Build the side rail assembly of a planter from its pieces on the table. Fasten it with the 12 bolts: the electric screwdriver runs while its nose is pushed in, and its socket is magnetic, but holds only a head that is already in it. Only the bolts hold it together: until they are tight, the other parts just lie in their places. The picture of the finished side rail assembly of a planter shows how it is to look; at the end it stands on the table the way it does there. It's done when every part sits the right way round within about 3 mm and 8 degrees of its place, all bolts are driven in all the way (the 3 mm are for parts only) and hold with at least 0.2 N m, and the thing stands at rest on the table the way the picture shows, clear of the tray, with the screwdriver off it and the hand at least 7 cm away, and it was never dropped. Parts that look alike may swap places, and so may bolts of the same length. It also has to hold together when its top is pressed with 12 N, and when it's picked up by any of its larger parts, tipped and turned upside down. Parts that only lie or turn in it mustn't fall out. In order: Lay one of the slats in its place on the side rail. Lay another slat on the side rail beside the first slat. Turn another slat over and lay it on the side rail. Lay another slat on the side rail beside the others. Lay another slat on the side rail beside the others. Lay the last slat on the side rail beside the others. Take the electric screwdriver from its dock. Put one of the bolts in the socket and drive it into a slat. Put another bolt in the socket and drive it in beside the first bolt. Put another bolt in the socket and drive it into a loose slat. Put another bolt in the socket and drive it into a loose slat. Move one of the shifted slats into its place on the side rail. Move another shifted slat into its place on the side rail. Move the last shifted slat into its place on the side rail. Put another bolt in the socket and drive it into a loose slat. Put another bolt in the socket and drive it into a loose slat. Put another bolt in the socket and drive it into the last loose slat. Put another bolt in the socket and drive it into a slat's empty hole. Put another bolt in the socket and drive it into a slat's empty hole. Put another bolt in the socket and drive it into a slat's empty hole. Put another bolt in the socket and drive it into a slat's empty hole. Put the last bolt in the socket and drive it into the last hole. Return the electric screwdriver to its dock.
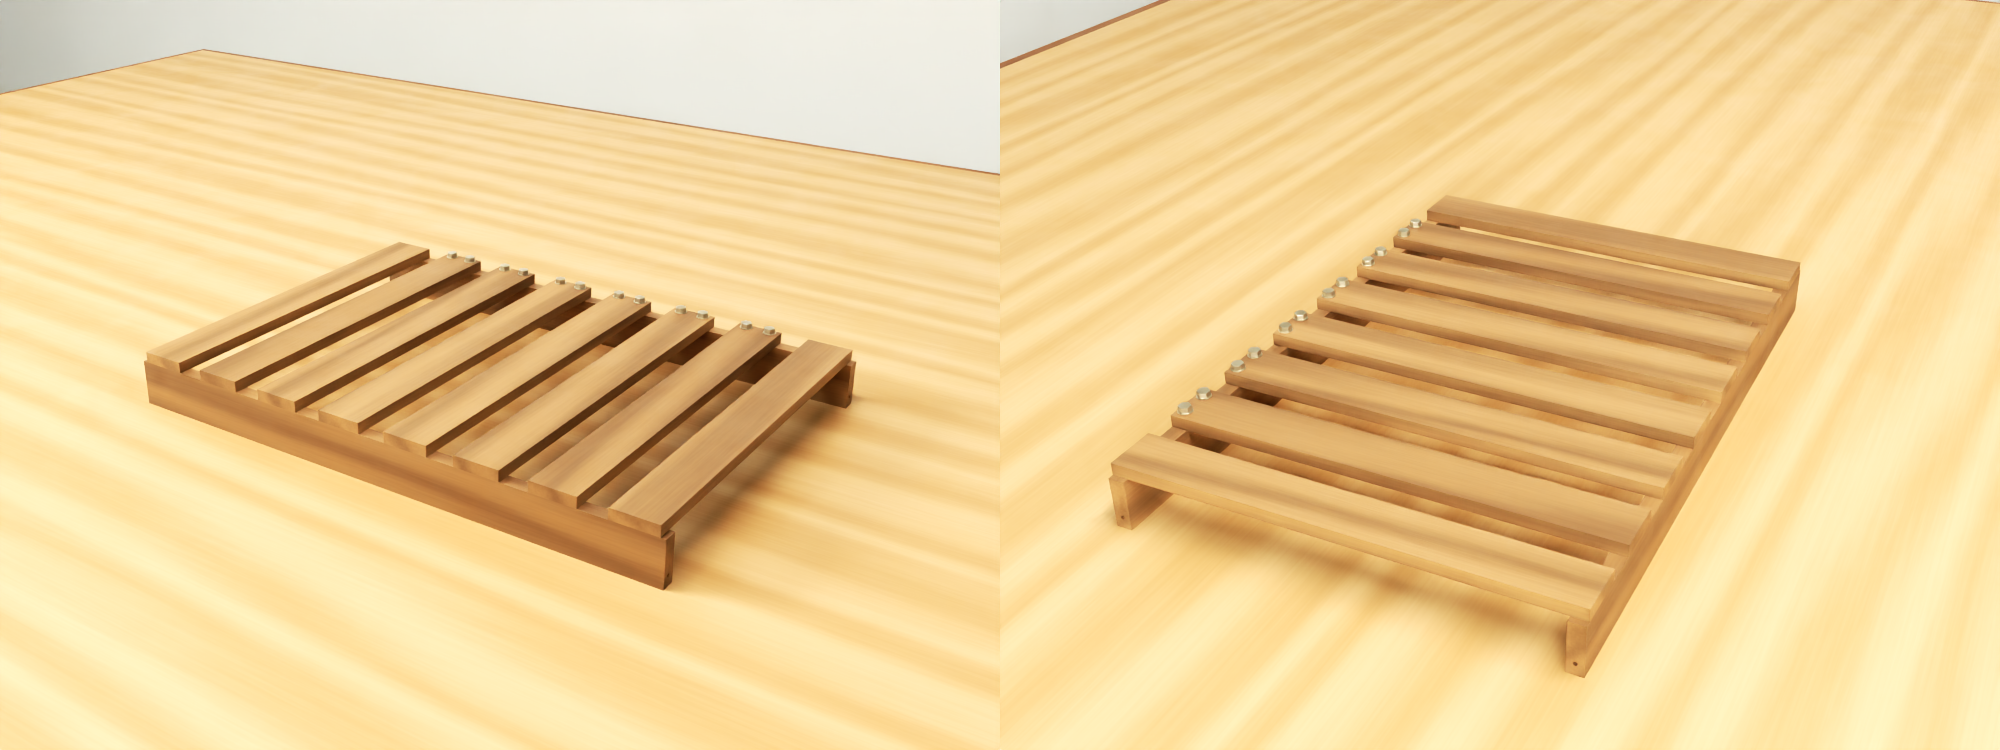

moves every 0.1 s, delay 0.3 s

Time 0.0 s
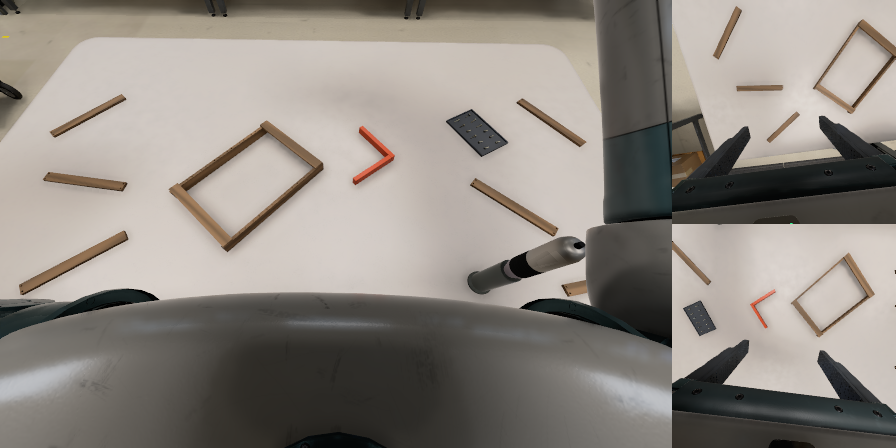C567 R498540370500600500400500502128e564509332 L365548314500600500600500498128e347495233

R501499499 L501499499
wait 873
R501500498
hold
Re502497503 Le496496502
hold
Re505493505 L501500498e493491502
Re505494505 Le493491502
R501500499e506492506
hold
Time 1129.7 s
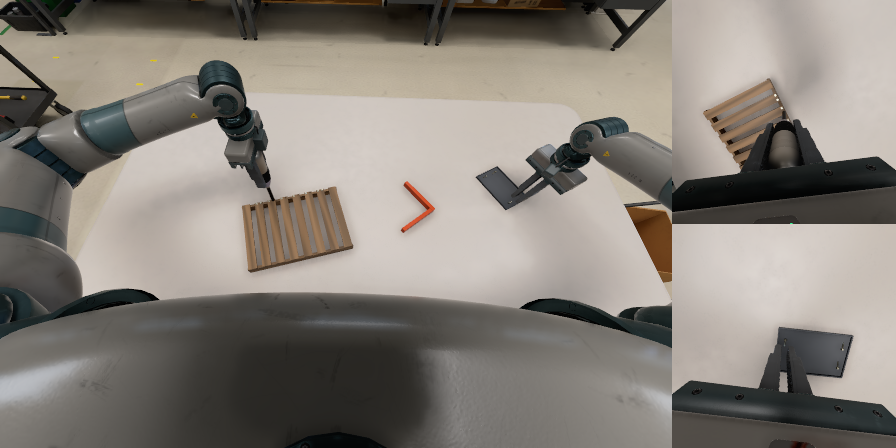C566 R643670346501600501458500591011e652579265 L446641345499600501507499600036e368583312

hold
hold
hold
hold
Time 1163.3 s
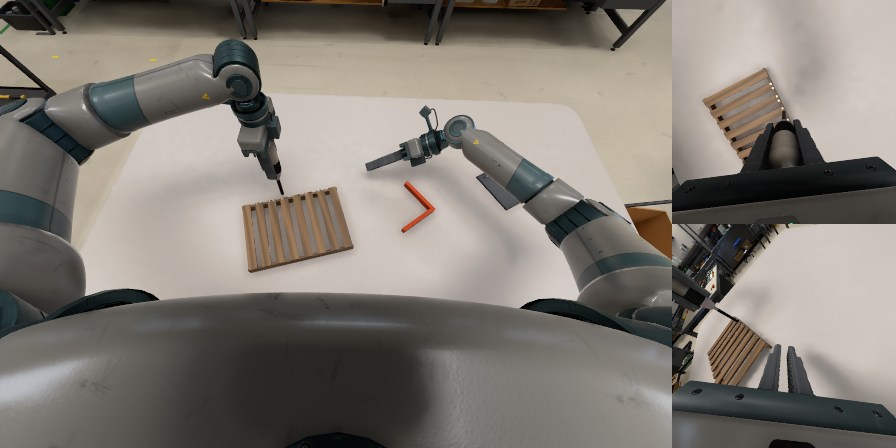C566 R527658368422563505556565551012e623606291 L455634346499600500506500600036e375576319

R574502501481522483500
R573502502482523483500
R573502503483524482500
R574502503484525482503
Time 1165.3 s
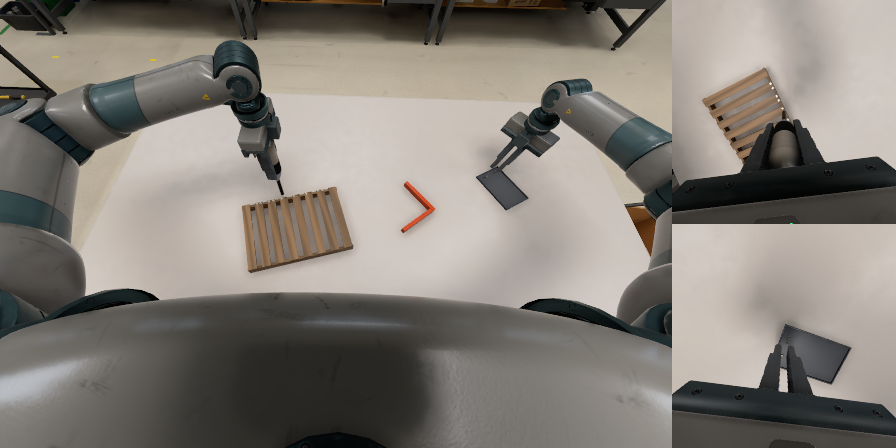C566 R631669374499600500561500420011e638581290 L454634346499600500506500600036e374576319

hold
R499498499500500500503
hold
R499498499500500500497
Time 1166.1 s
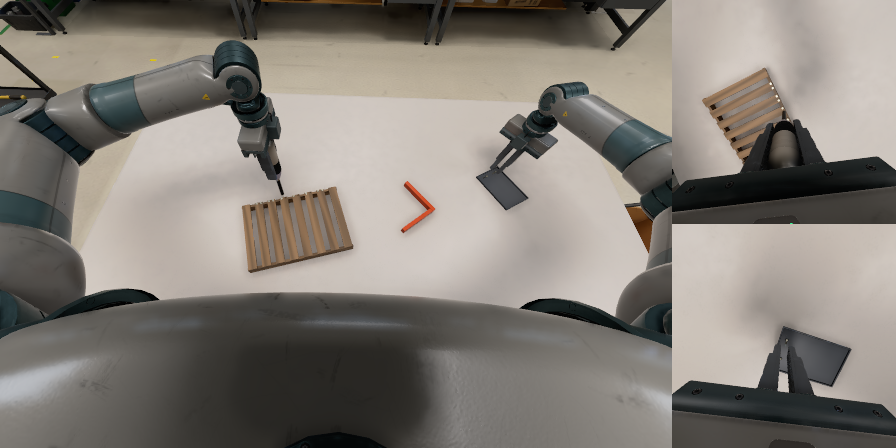C566 R631670374500600500560500420012e638581291 L454634346499600500506500600036e374576319

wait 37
L501499499
L502500499
L504502499
L504503499
L503503499
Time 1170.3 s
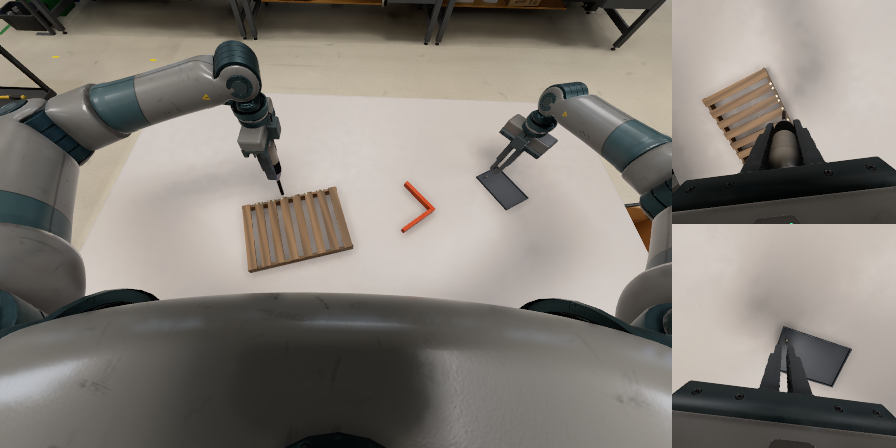C566 R631670374500600500560500420010e638582291 L455634346499600500506500600036e375576319

L501503499
L500502499
L500502499
L499502499
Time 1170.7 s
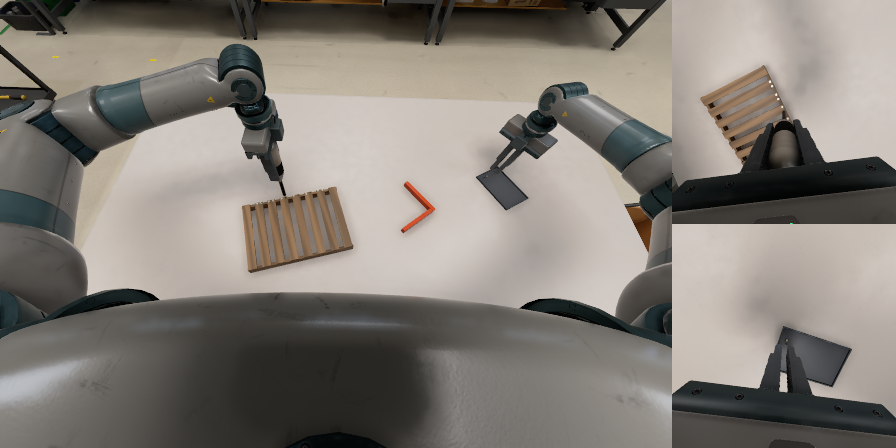C566 R631670374500600500560500420010e638582291 L456636346499600500506500600036e376577320

L499502499
L499501499
hold
hold
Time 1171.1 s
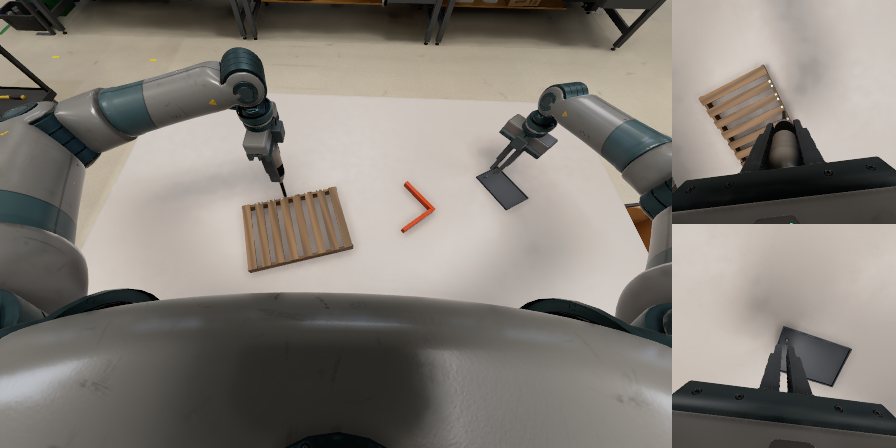C566 R631670374500600500560500420010e638582291 L456637346499600500506500600036e376578320

hold
hold
hold
Le501505499
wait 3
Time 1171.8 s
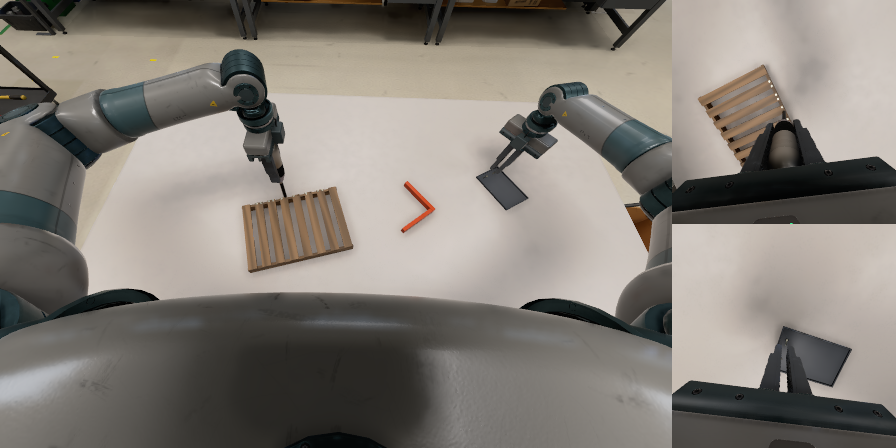C566 R631670374500600500560500420010e638582291 L456638346499600500506500600036e376578319

L500500499
L500502499
L499504499
L499504498
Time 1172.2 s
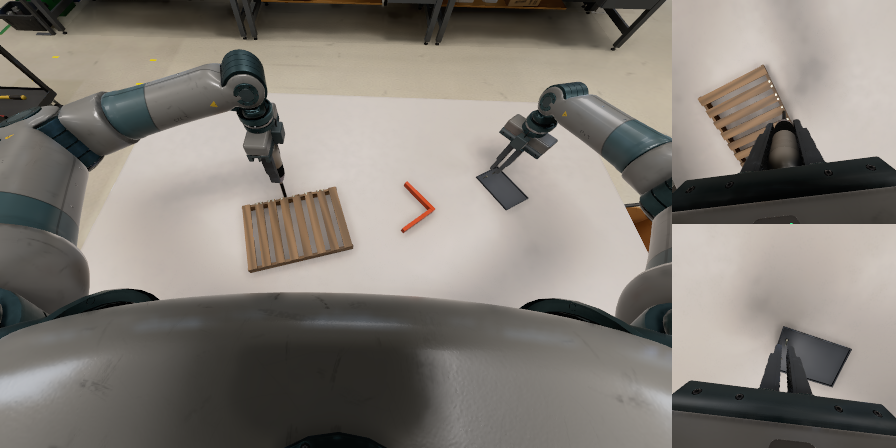C566 R631670374500600500560500420010e638582291 L456638346499600500506500600036e376579319

L499504498
L499504498500500499500
hold
hold
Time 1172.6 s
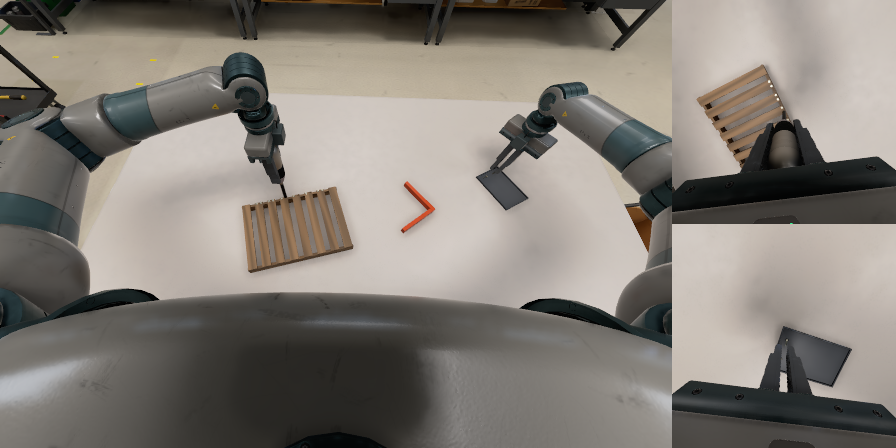C566 R631670374500600500560500420010e638582291 L456639346499600501506499600036e376580319

hold
hold
L499503498
hold
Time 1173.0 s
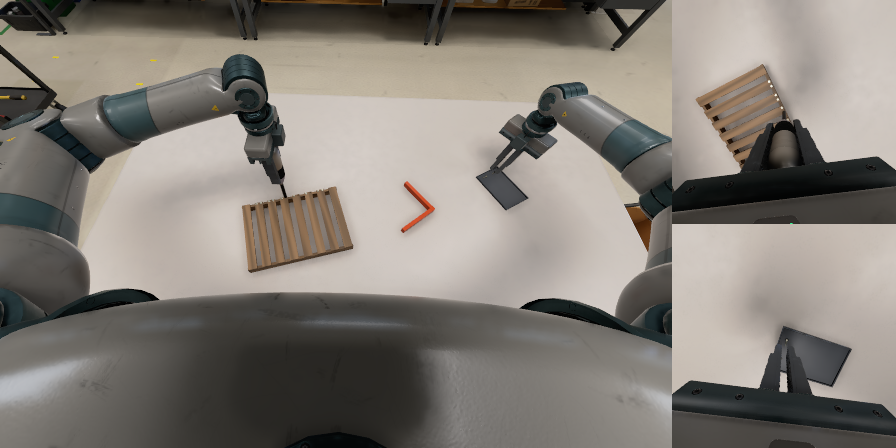C566 R631670375500600500560500420010e637582291 L456639347499600501506499600036e376580319

hold
hold
hold
hold
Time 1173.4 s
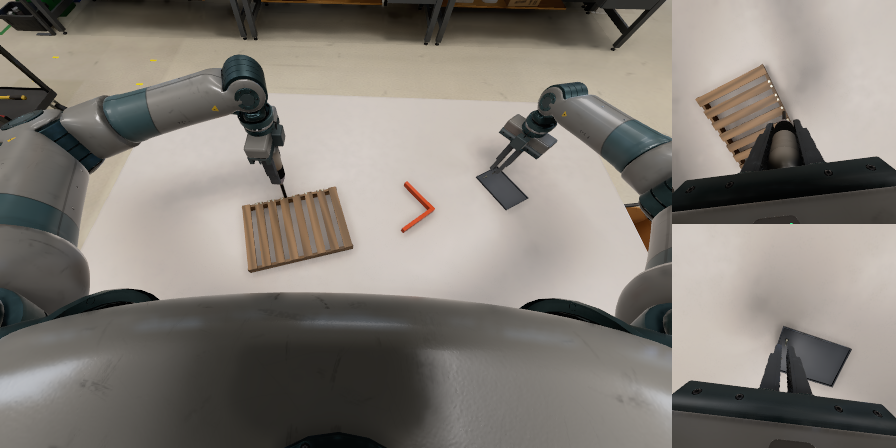C566 R631670375500600500560500420010e637582291 L456640347499600501506499600036e376580319

hold
hold
hold
hold
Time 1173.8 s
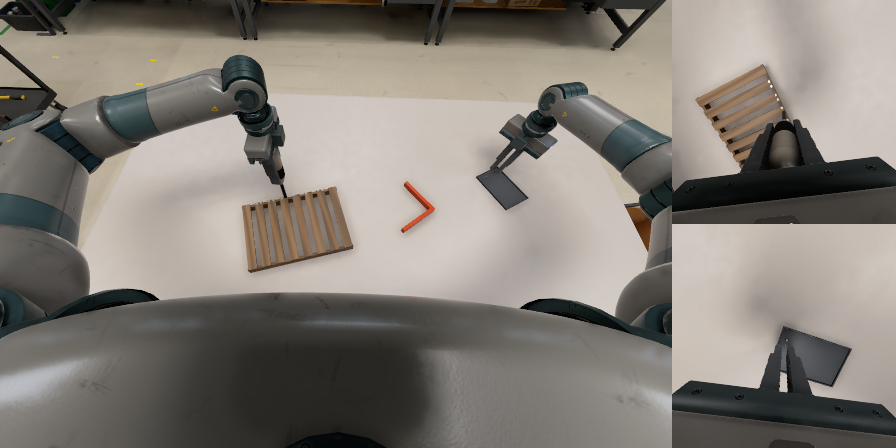C566 R631670375500600500560500420010e637582291 L456640347499600501506499600036e376580319

hold
hold
Le502508498
hold
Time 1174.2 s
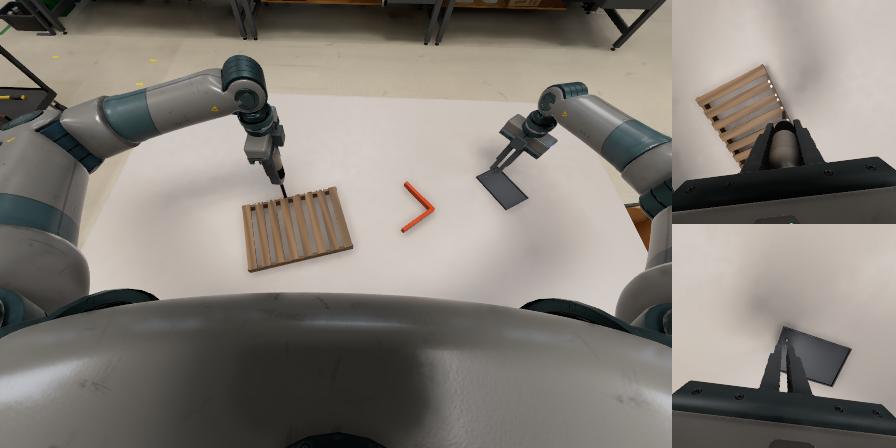C566 R631670375500600500560500420010e637582291 L456640347499600501506499600036e376580319

L499503498
hold
hold
hold
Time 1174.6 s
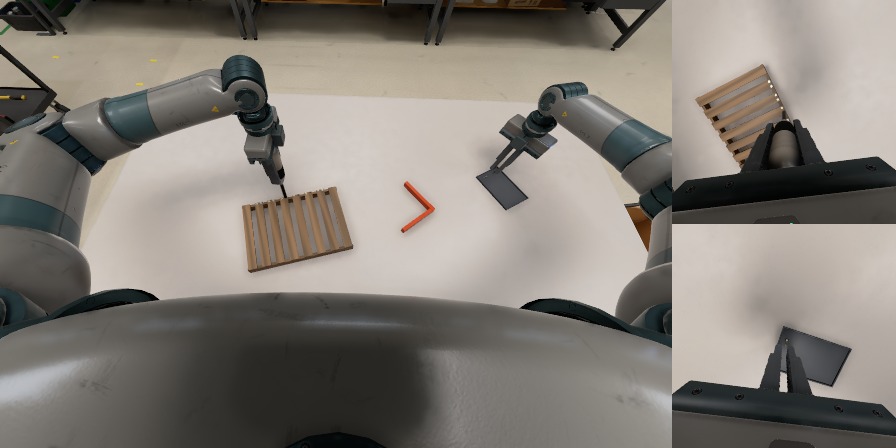C566 R631670375500600500560500420010e637582291 L456640347499600501506499600036e376582318

hold
L500503498
hold
hold
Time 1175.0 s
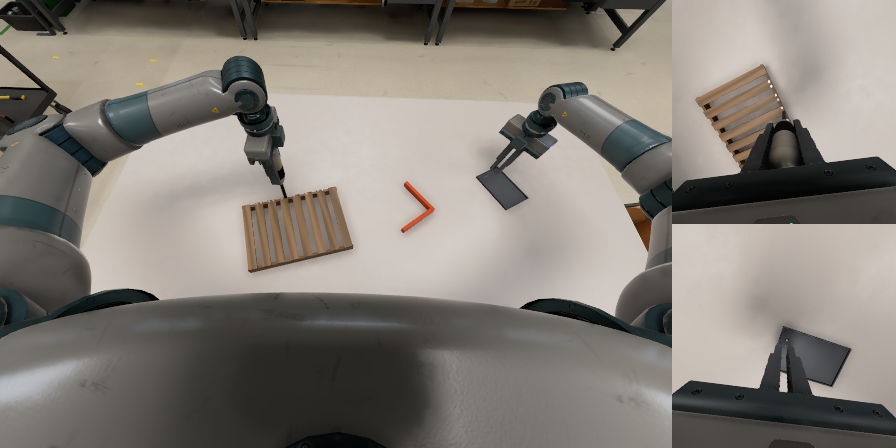C566 R631670375500600500560500420010e637582291 L456640347499600501506499600036e376582318

hold
hold
hold
hold
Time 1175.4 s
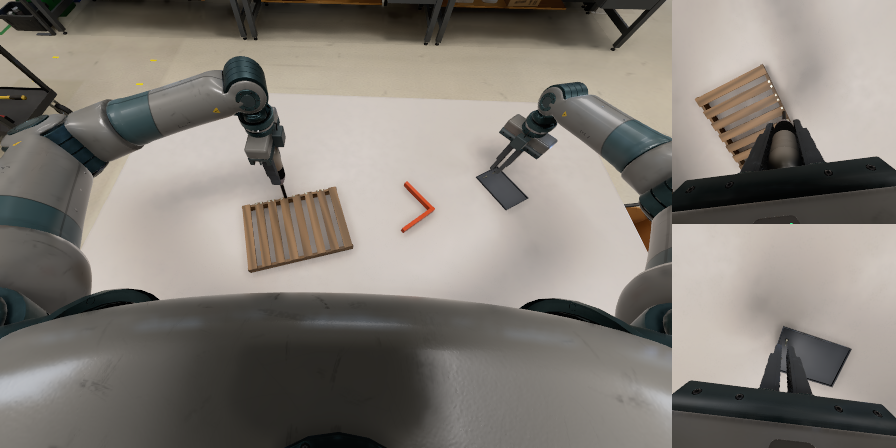C566 R631670375500600500560500420010e637582291 L456640347499600501506499600036e376582318

L499503498
hold
hold
hold
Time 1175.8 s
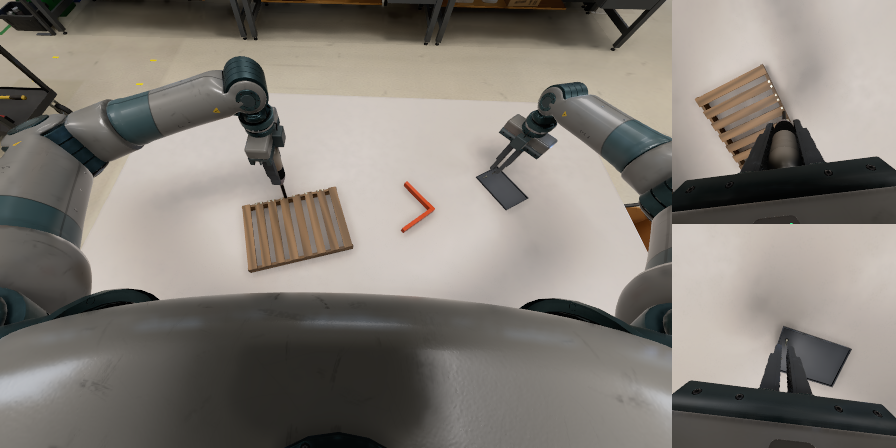C566 R631670375500600500560500420010e637582291 L456640347499600501506499600036e376582318

hold
hold
hold
L499503498
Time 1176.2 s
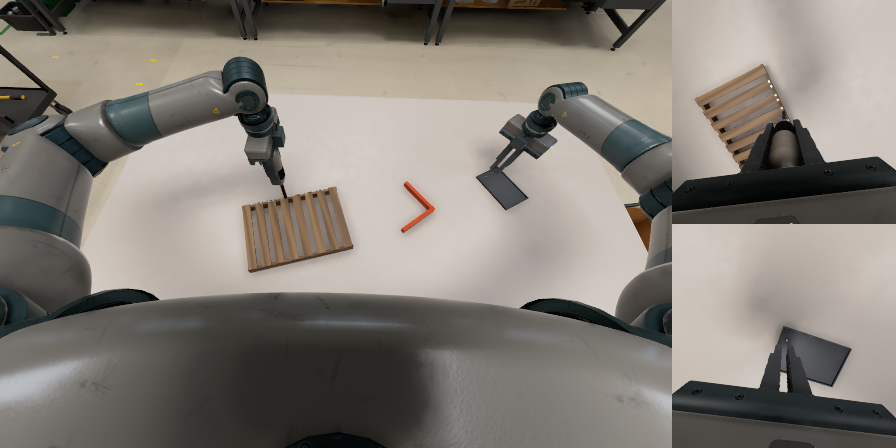C566 R631670375500600500560500420010e637582291 L456640347499600501506499600036e376582318

hold
hold
hold
hold
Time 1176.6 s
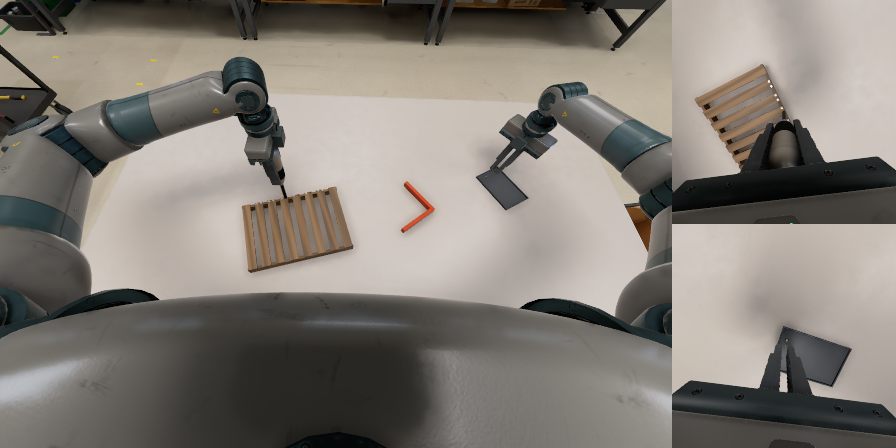C566 R631670375500600500560500420010e637582291 L456641347499600501506499600036e376582318

L500503498
hold
hold
hold
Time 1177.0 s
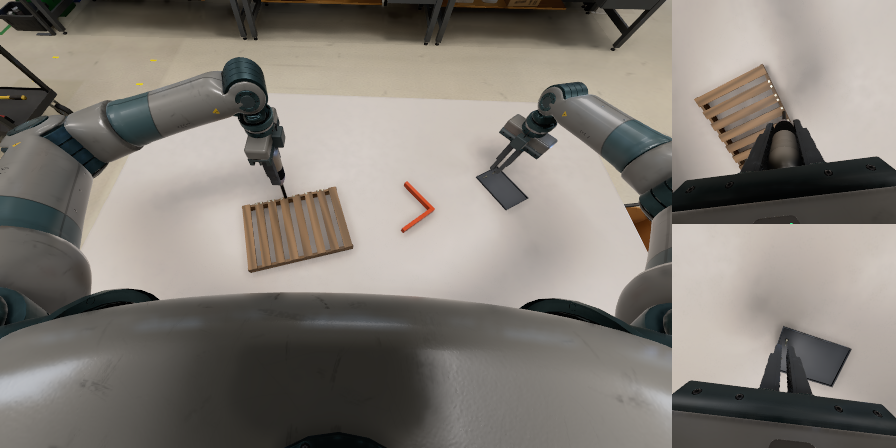C566 R631670375500600500560500420010e637582291 L456641347499600501506499600036e376582318

hold
L499503498
hold
hold
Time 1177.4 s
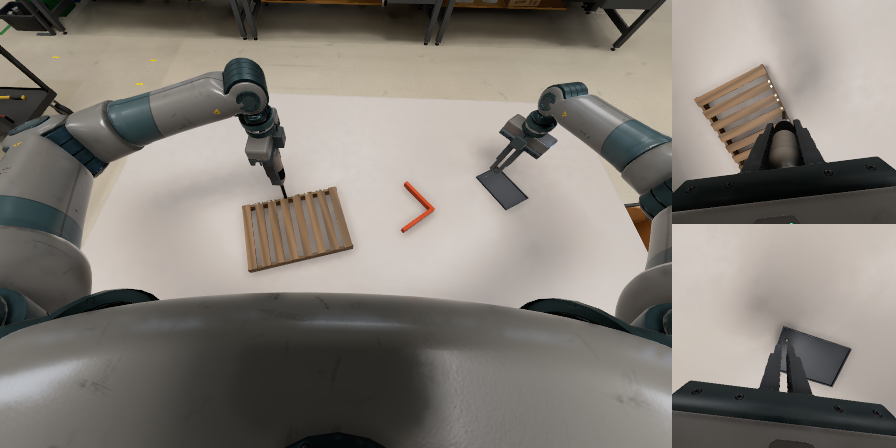C566 R631670375500600500560500420010e637582291 L456641347499600501506499600036e376582318

hold
hold
hold
hold
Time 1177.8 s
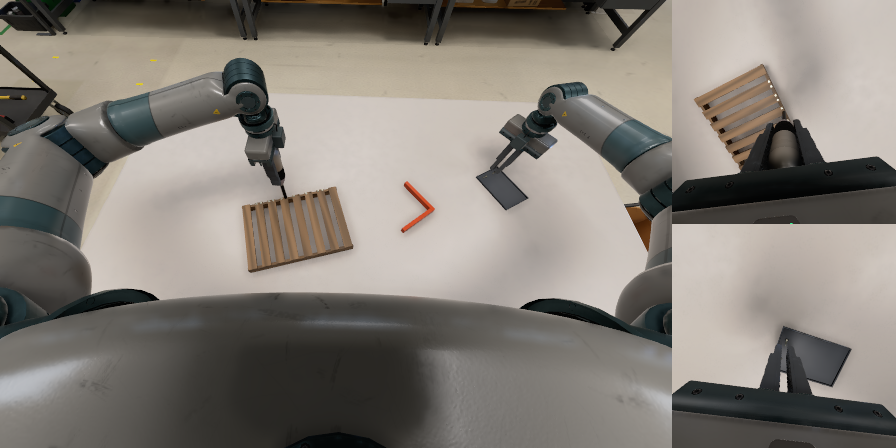C566 R631670375500600500560500420010e637582291 L456641347499600501506499600036e376582318

L500503498
hold
hold
hold
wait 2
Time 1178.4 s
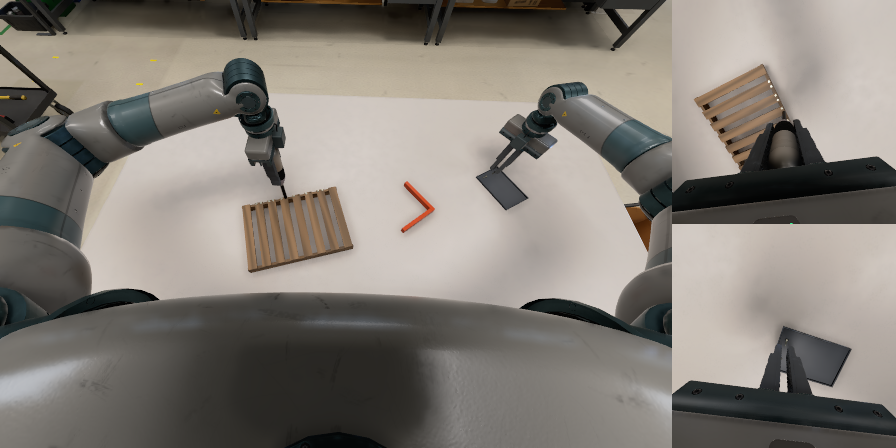C566 R631670375500600500560500420010e637582291 L456641347499600501506499600036e376582318

R500500499502500501500
R502502499503500503500
R503504499505500504500
R503504500505500504500
R503505500506500504500
R502505500506500504500
R502504500505500504500
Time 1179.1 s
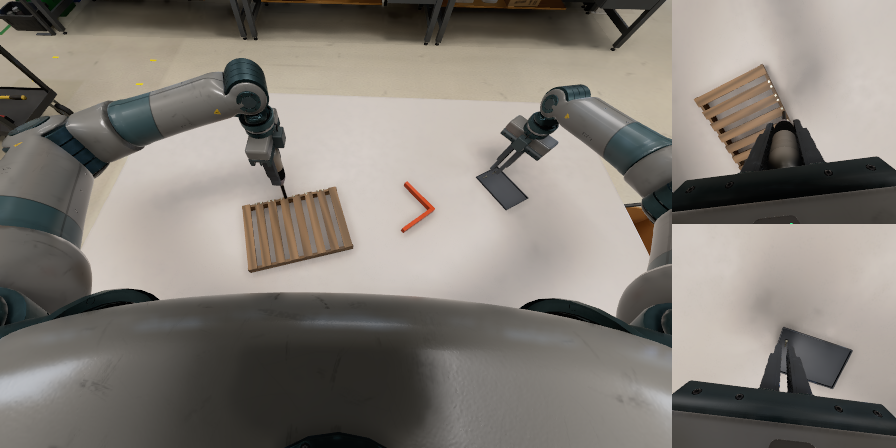C566 R632671375498600502560503420010e639582289 L456641347499600501506499600036e376582318

R501503500
R500503500
R500504500
R499504500
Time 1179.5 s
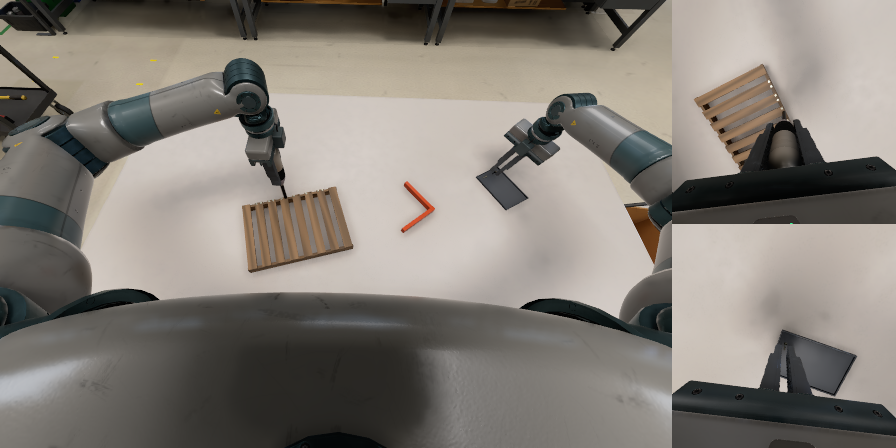C566 R633673375493599509560511421010e641583285 L456641347499600501506499600036e376582318

R499504499
R499503499
hold
hold
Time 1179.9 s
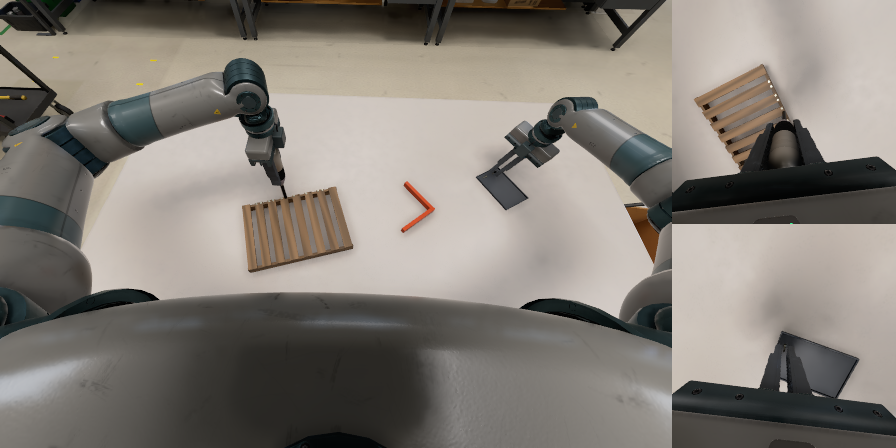C566 R633674375492599509560512421010e640584286 L456641347499600501506499600036e376582318

hold
R499499499500500500497
hold
hold
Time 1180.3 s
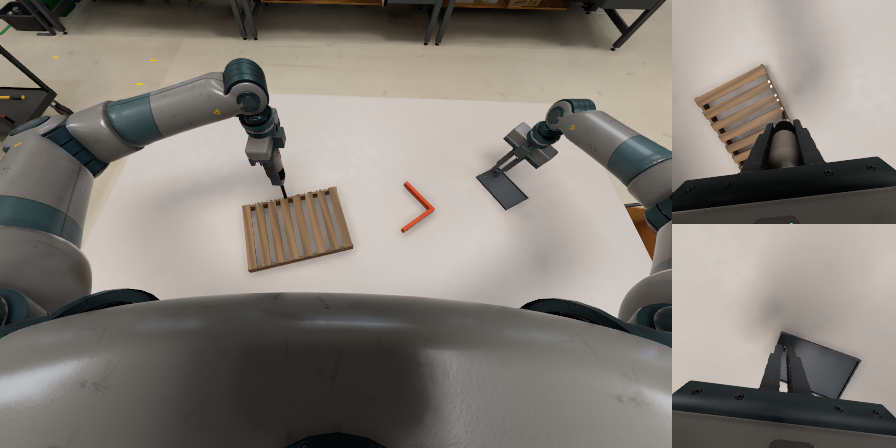C566 R633675375492599509560512421010e640584286 L456641347499600501506499600036e376582318

hold
R500499498
R499499496
R499499494
R499498494
hold
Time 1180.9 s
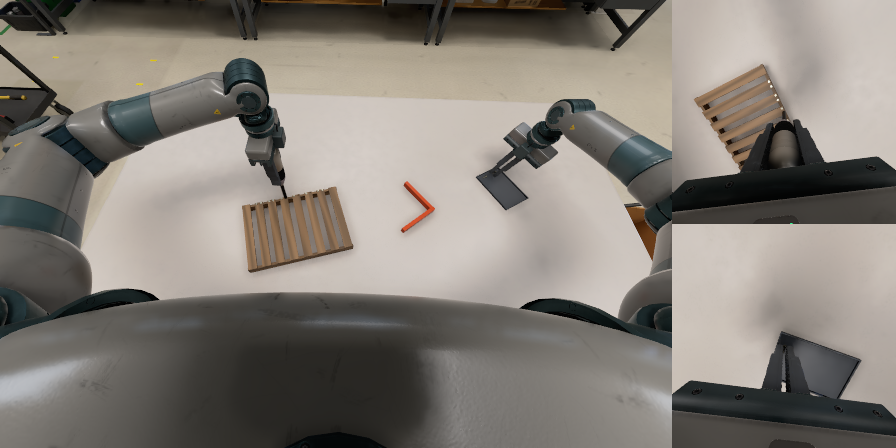C566 R633675375492599509560512421007e640584286 L456641347499600501506499600036e376582318

hold
R499498499501500500504
hold
hold
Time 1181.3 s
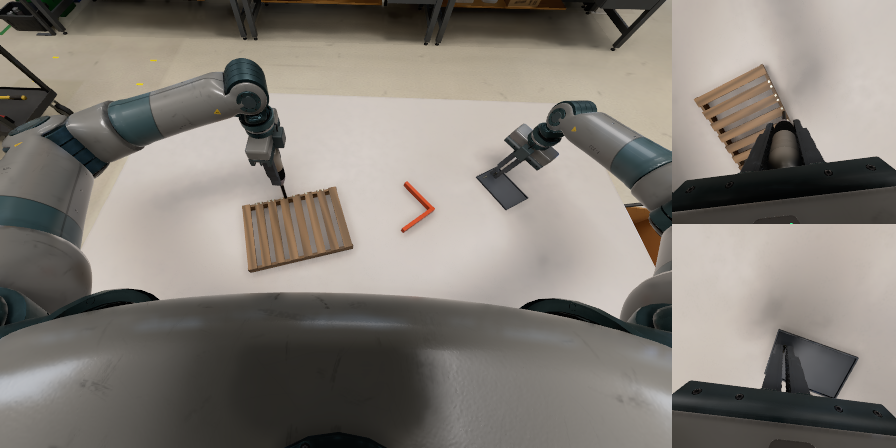C566 R633675374492599509560512421007e641584284 L456641347499600501506499600036e376582318

R499499498498500498500
R498499498495500496500
R496499498493500494500
R495500497491500493500
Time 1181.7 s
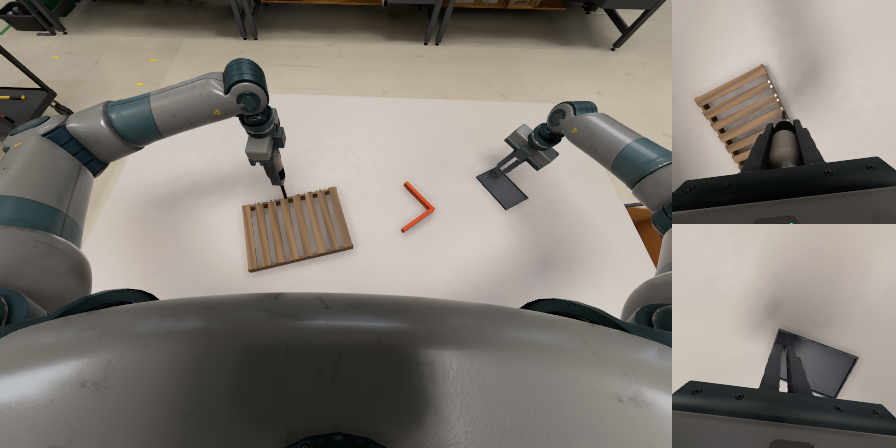C566 R633675373492599510560512421011e641584284 L456641347499600501506499600036e376582318

R496500498493500494500
R497502497
hold
R499500498499500499490
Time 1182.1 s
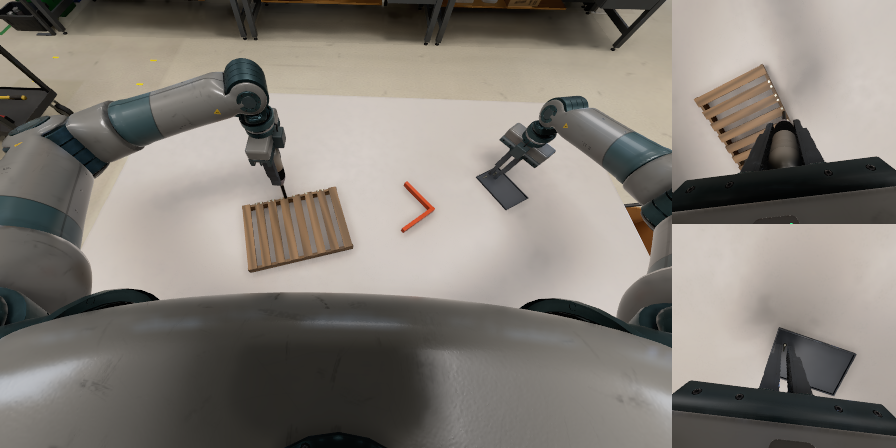C566 R632675373498600501560502420011e638584289 L456641347499600501506499600036e376582318

hold
R499499499500500500500
hold
hold
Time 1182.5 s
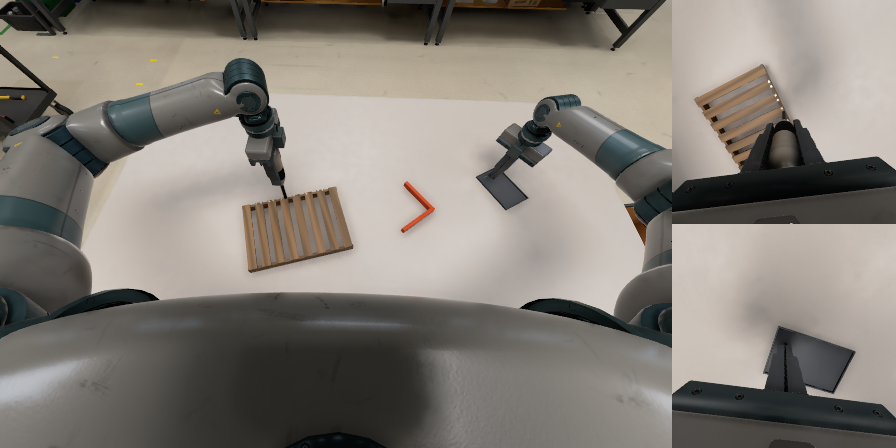C566 R632676372500600499560500420001e637584290 L456641347499600501506499600036e376582318

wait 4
Re495511501
hold
hold
hold
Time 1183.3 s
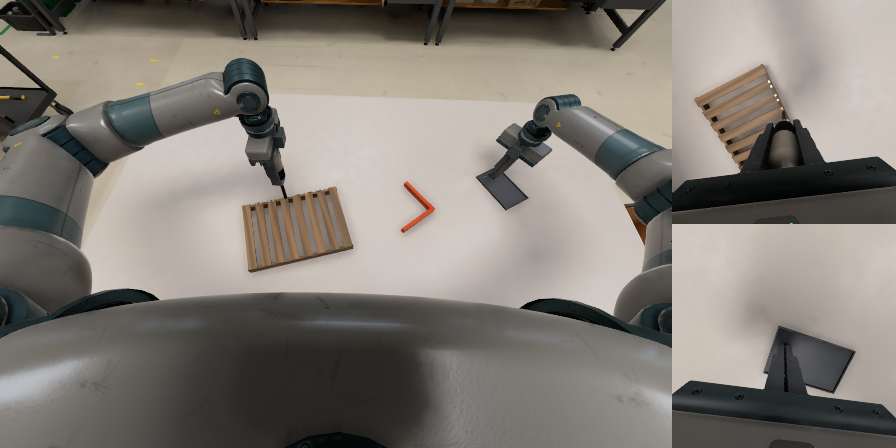C566 R632676372500600500560500420002e637585290 L456641347499600501506499600036e376582318

R499499500
hold
hold
hold
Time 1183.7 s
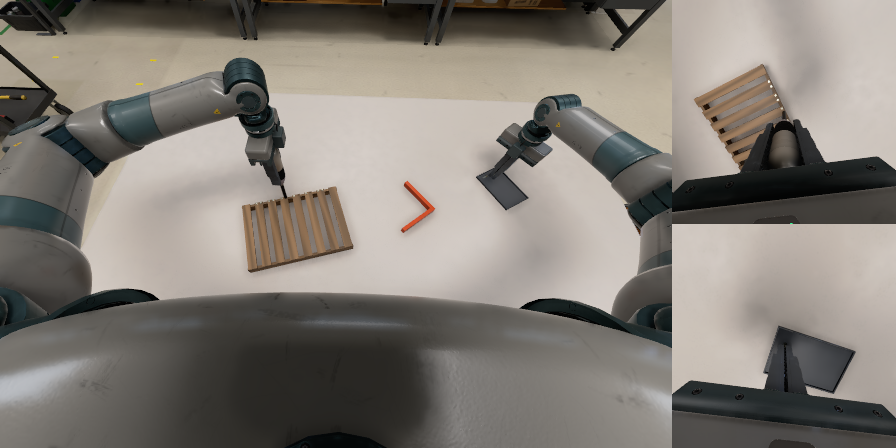C566 R632676372500600500560500420002e637586289 L456641347499600501506499600036e376582318

R499499499500500500507
R499498499
R500497500
R500494499
R499490499
R496480498500499500500
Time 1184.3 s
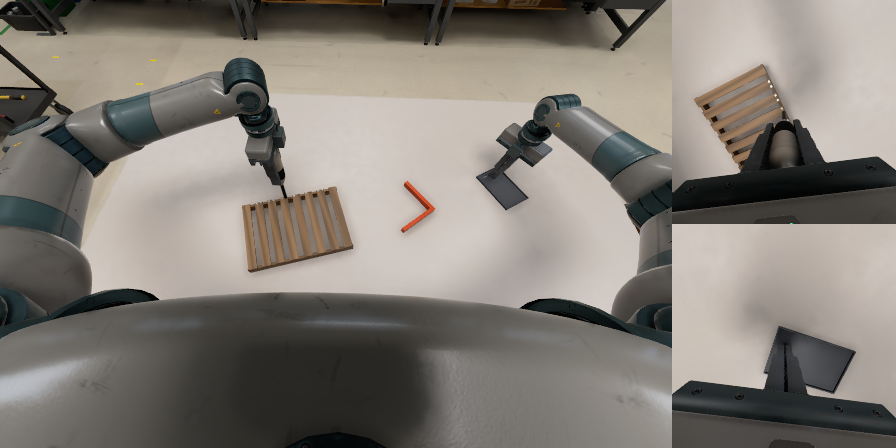C566 R632676373500600500560500420002e637586289 L456641347499600501506499600036e376582318

R490470498500496502500
R473468495501489505500
R454474492501481509500
R437485489502475513500
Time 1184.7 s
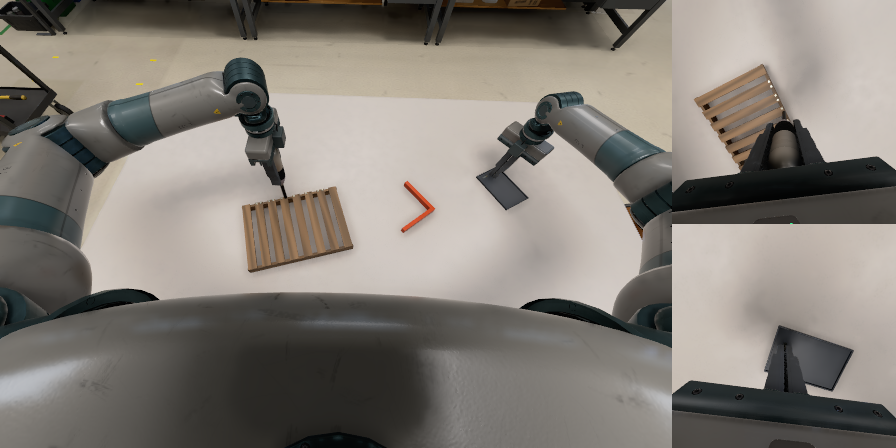C566 R631673372500600500561500420002e638584288 L456641347499600501506499600036e376582318

R430494487503472515500
R428498486505471515500
R428499485506470515500
R429498484507470515500
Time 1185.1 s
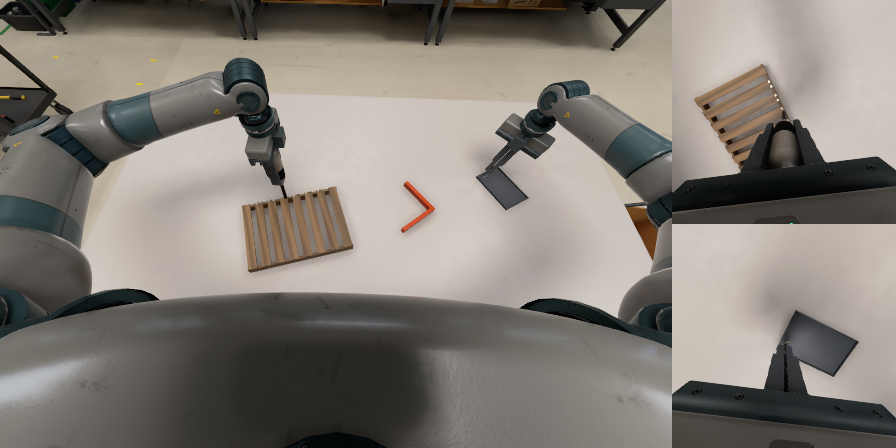C566 R620665371493600500572506431002e640583287 L456641347499600501506499600036e376582318

R429497485508471516500
R429497485510471516500
R428497485511472515500
R427497485512472515500
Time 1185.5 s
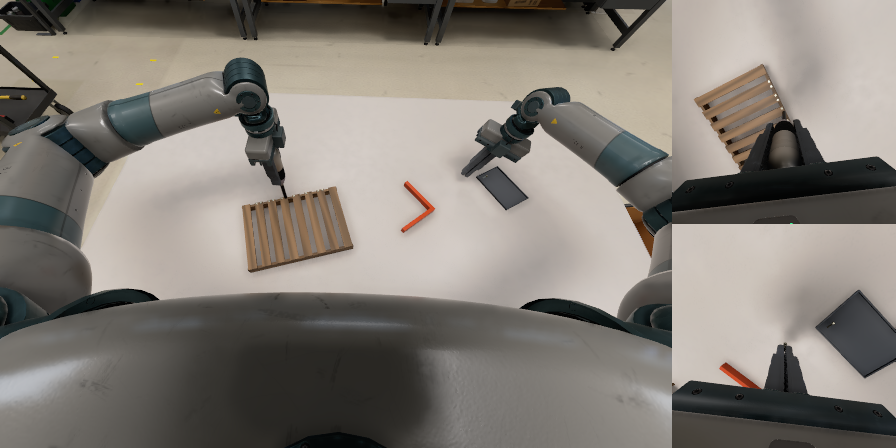C566 R598665366477597501588521458002e640586285 L456641347499600501506499600036e376582318

R427497487513473515500
R427498488514473515500
R427498488515474515500
R427497487517474514500
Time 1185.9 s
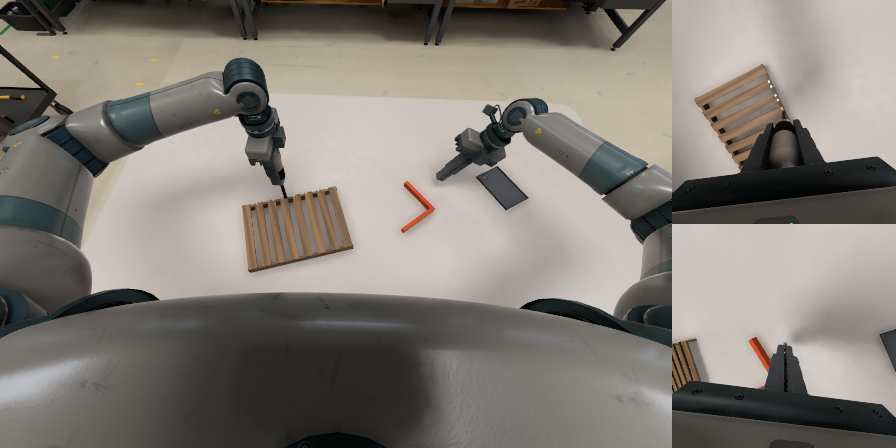C566 R573664361459591502591541494002e638592284 L456641347499600501506499600036e376582318

R428494487518475514500
R428493486519476514500
R429494486519477514500
R428495486520477515500
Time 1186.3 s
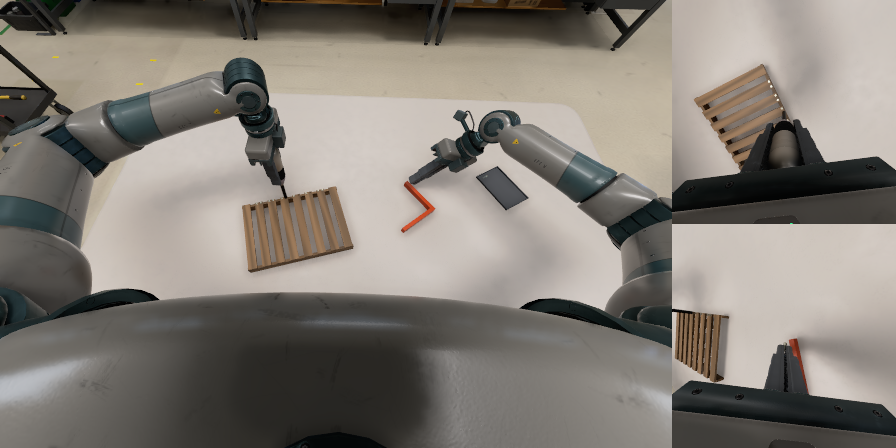C566 R550664357445584503581552527002e633599284 L456641347499600501506499600036e376582318

R428496486521478515500
R428497487522479514500
R429498488523480514500
R429497488524481514500
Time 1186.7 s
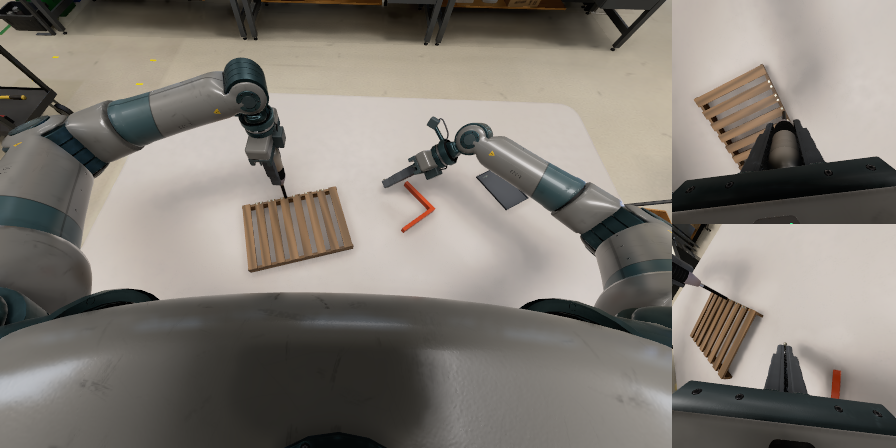C566 R528662353432574504562554557002e626607285 L456641347499600501506499600036e376582318

R429496489525482514500
R428496488526483514500
R429498488526484514500
R429499487526486513500
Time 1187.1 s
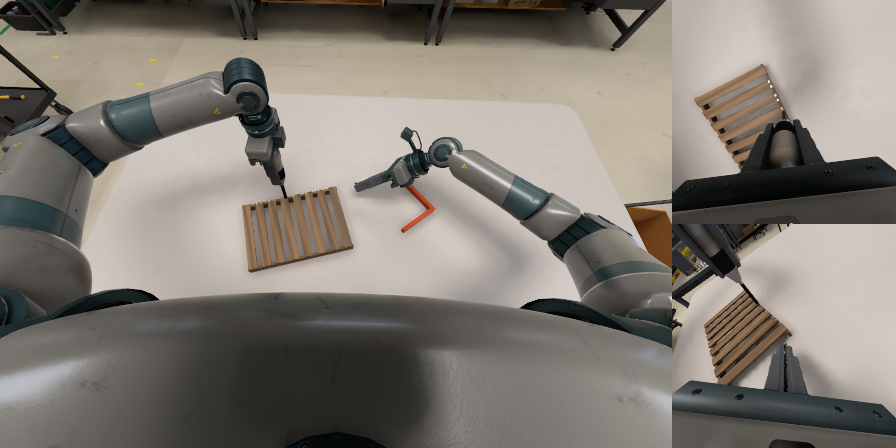C566 R509662350422563504542546578002e619614286 L456641347499600501506499600036e376582318

R431499488526487513500
R434501489525489512500
R440505490523490511500
R454511492517494508500
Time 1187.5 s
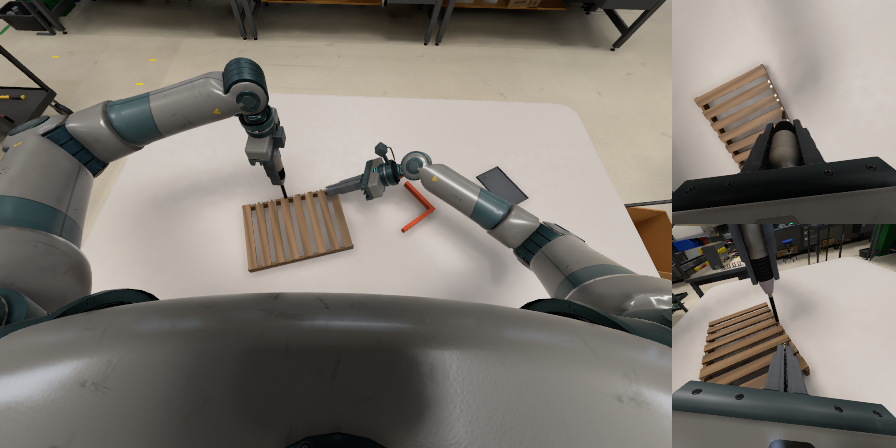C566 R487661347413549505520526594002e607624286 L456641347499600501506499600036e376582318

R469516495
R485514498
R494510499
R499504499
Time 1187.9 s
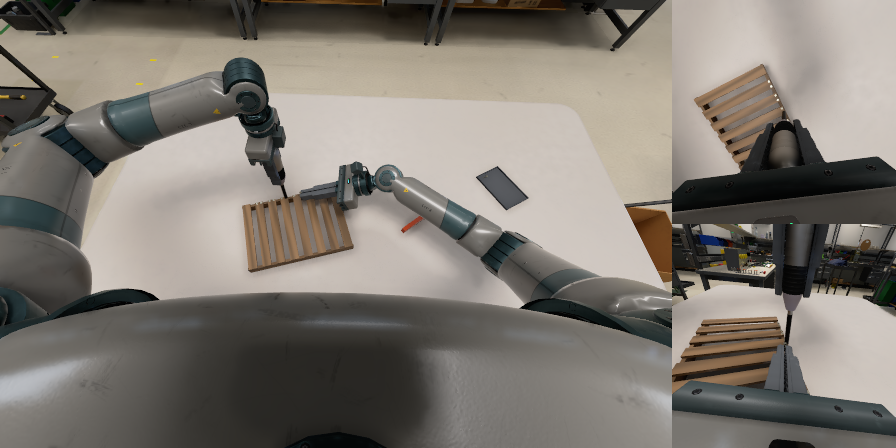C566 R466664344407537505507502600002e591634283 L456641347500600501506499600036e377582318

hold
hold
hold
hold
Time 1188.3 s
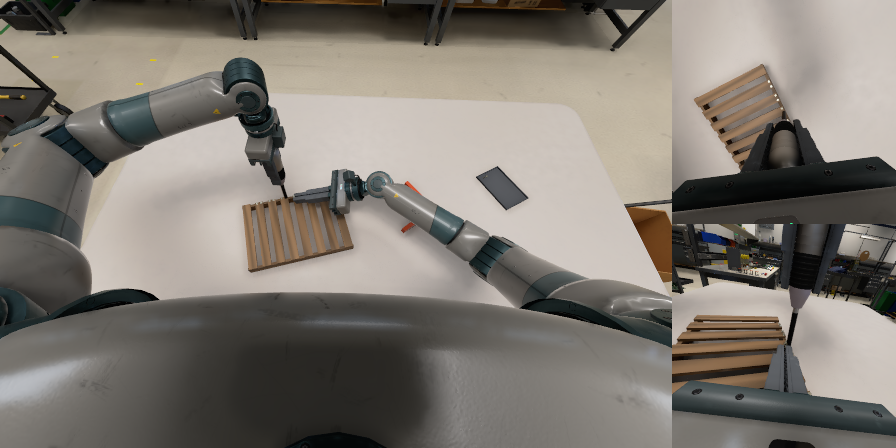C566 R463667344407535506506500600002e589635283 L456641347500600501506499600036e377582318

hold
hold
hold
hold
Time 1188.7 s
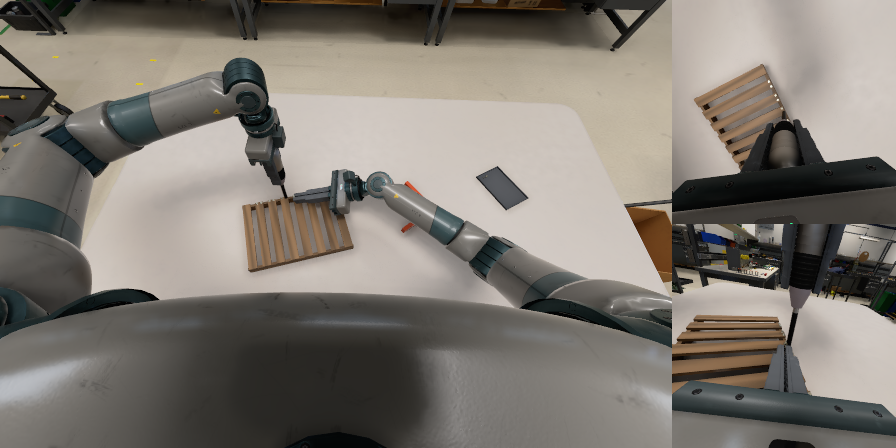C566 R463667344407535506507499600002e589635283 L456641347500600501506499600036e377582318

hold
hold
hold
hold
